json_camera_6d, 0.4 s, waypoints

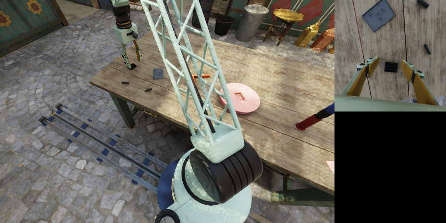R -246 -369 973, 3 57 82, -67 62 -41, 88. Base. Camera 663, 0 -56 -83
{"arm": {"position": [-0.246, -0.369, 0.973], "rotation": [0.744, 0.537, -0.398, -0.668, 0.620, -0.413], "gripper": 0.088}, "base": [0.000, 0.000, 0.000]}

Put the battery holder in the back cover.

{"arm": {"position": [-0.267, -0.373, 0.987], "rotation": [0.752, 0.541, -0.377, -0.660, 0.624, -0.420], "gripper": 0.088}, "base": [0.000, 0.000, 0.000]}
